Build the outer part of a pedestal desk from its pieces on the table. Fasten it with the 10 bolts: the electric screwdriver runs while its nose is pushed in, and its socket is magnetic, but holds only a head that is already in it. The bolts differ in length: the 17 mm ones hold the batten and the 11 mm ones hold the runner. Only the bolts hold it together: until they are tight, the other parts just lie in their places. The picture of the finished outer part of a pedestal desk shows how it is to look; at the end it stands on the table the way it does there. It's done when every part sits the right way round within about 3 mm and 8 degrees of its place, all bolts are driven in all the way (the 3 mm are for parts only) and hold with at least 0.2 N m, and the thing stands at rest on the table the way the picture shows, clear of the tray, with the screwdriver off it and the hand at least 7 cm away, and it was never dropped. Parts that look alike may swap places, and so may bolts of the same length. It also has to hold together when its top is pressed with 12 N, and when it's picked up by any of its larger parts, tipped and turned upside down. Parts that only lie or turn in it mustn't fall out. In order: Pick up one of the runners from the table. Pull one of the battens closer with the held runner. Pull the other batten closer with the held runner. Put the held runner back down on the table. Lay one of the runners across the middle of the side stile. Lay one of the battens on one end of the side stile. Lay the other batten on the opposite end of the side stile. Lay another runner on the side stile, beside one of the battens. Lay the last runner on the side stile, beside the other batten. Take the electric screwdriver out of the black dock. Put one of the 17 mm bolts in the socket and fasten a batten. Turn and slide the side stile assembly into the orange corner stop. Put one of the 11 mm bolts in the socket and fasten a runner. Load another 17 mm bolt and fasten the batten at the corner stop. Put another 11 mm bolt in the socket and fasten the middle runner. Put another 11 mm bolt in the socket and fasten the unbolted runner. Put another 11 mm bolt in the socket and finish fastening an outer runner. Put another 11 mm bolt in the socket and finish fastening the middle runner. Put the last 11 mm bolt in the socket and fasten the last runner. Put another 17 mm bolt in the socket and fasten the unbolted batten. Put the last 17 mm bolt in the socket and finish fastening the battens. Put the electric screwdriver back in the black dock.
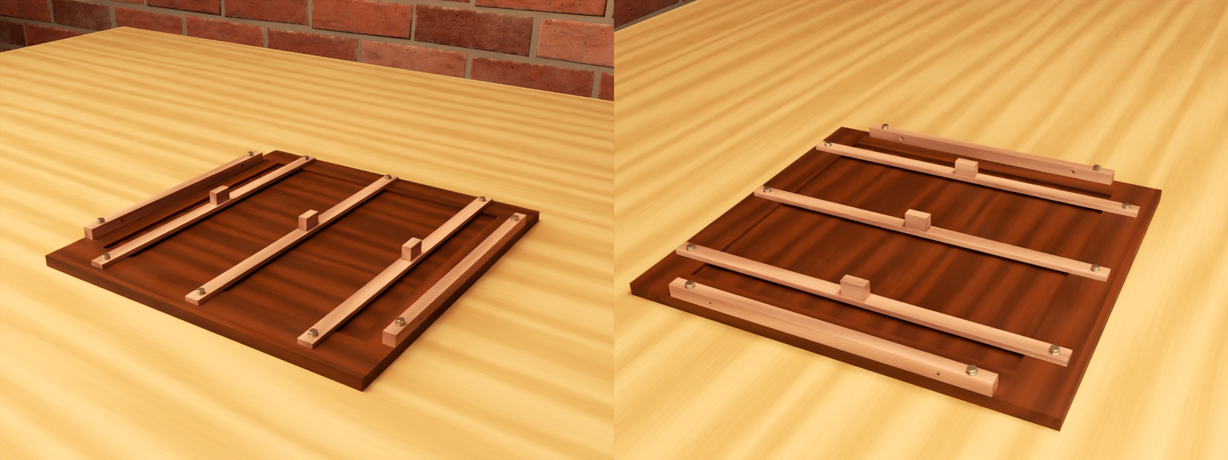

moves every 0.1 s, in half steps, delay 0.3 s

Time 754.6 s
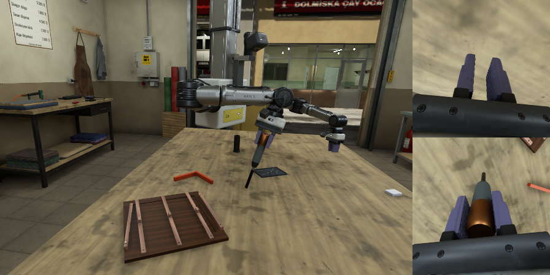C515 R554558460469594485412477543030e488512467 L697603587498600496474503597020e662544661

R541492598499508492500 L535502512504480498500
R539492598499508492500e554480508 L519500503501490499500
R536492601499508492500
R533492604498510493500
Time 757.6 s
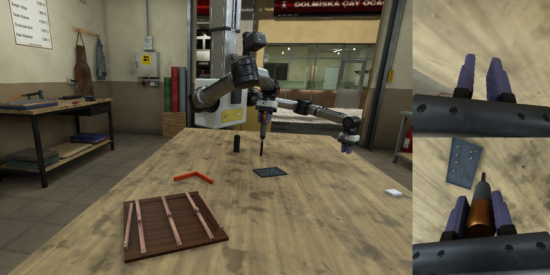C515 R573554546485598486429500571030e531495487 L709604576500600500453500588020e666545641

B497498424
B497498419
B498497417
B498497416
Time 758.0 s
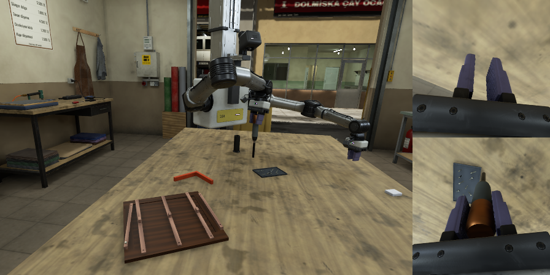C515 R558554538483598489444500583030e505495488 L699604542501600500471500596020e668545613

B498497415
B498497416
B498497419
B499497423
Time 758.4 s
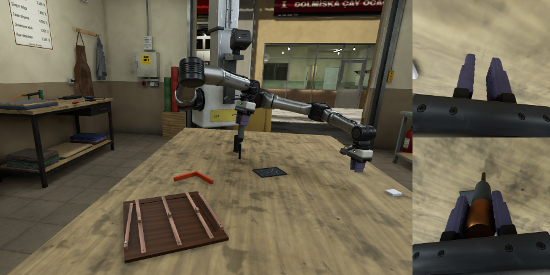C515 R539554532481598493465500594030e474495496 L676603502501600500494500600020e663545578

B499497428
B499498434
B499498442
B500498450
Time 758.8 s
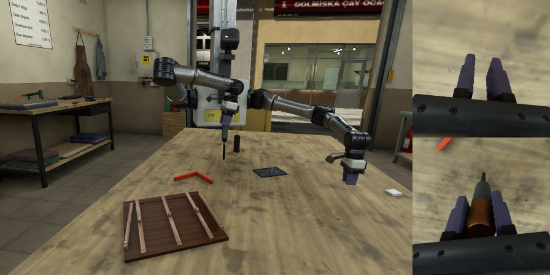C515 R519554531480598498487500599030e449495510 L645604471501600500517500598020e651545548

B500498459
B500499469
B500499479
B500500489
